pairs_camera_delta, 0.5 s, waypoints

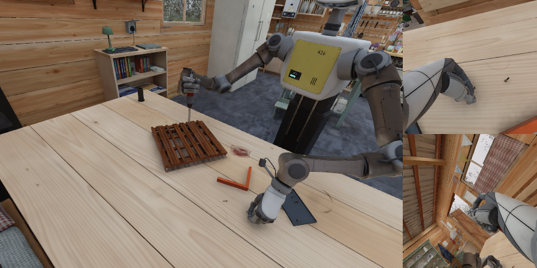R 12 -204 752, 80 19 -57, -59 8 -80, 0, tips 25 83 120, 25 84 100, 6 44 75, -12 36 69. L 179 290 669, -32 57 76, 34 -68 65, 0, tips 19 -45 122, 20 -57 123, 7 -47 76, -11 -44 68. Base. Camera 605, 9 -82 -57

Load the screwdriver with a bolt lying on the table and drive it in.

R: position x=+0 y=+0 z=+0 rotation rx=+0.2 ry=-0.1 rz=+0.2 grip=+1 thumb thumb_x=+3 thumb_y=+14 thumb_z=-11 index index_x=+0 index_y=-6 index_z=-1 middle middle_x=+0 middle_y=+1 middle_z=-4 ring ring_x=-1 ring_y=+3 ring_z=-4 | L: position x=+0 y=-7 z=-4 rotation rx=+0.2 ry=+0.1 rz=-0.1 thumb thumb_x=+1 thumb_y=-5 thumb_z=-2 index index_x=+0 index_y=+4 index_z=-2 middle middle_x=+0 middle_y=+0 middle_z=-6 ring ring_x=+0 ring_y=-1 ring_z=-5 | base forward=+0 left=+0 turn_left=+0.0
